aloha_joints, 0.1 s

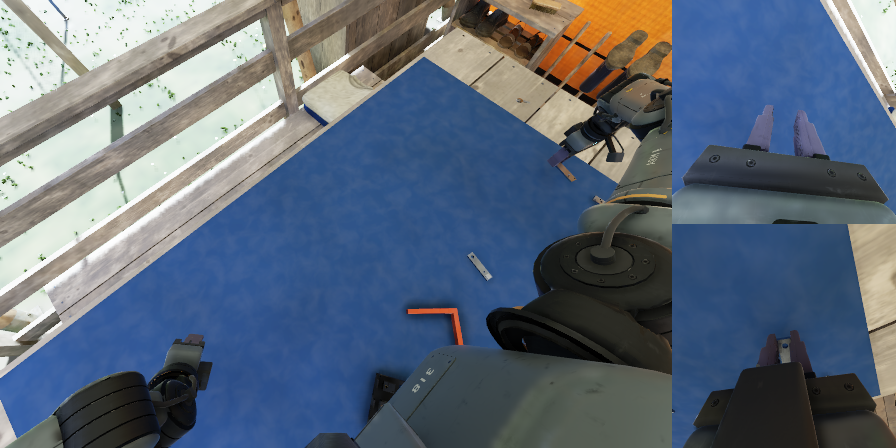R joints 42 89 -115 39 -27 47 88, 80 -879 60, 0 0 -100, -32 -95 0, 19. L joints 106 41 -125 143 -68 -37 42, 370 200 172, 45 0 -89, 53 -81 26, 31. Torso joints 417. Base. Head -43 69. Camera 201 -38 764, 26 -25 -93, -69 -73 0
[1.856, 0.718, -2.188, 2.488, -1.185, -0.653, 0.741, 0.33, 0.741, 1.561, -2.000, 0.675, -0.467, 0.827, 1.540, 0.20, 0.417, 0.000, 0.000, 0.000, -0.759, 1.200]

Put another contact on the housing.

[1.858, 0.718, -2.195, 2.487, -1.176, -0.654, 0.736, 0.33, 1.044, 1.555, -2.326, 0.672, -0.441, 0.839, 1.564, 0.08, 0.445, 0.000, 0.000, 0.000, -0.759, 1.200]
